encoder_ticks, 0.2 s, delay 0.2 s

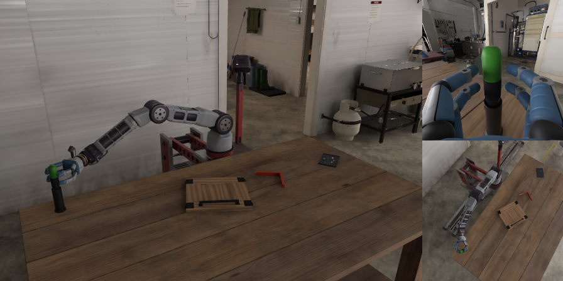R joints 86 66 53 124 45 -43, 531 -941 161, 64 -77 0, -77 -64 0, 45, tips 18 -31 147, 18 31 147, -18 31 146, -18 -31 147. Torso joints 250. Base. Camera 2023 -1037 881, -80 46 -38, 50 87 0
3029,2795,2655,3457,2560,1555,45,18,-31,147,18,31,147,-18,31,146,-18,-31,147,250,0,0,2048

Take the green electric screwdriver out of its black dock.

3029,2795,2655,3457,2560,1554,14,18,-16,147,18,16,147,-18,17,147,-18,-17,147,250,0,0,2048
